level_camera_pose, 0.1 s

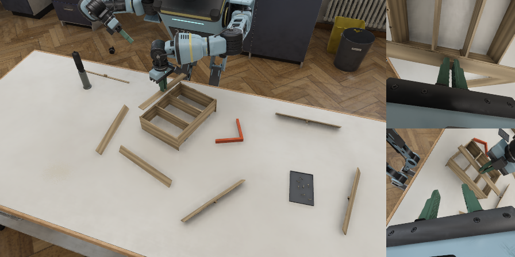R -322 807 1283, 67 71 -23, 24 -49 -84, 45. L -158 937 1077, 0 100 0, -63 0 -78, 7. Base. Camera 1107, -1 75 66, 100 2 0
R420702571567571477524451416045 L460734519500600500437500422007 B500500500

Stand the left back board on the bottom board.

R420701571567571477524450417044 L460737519500600500440500420000
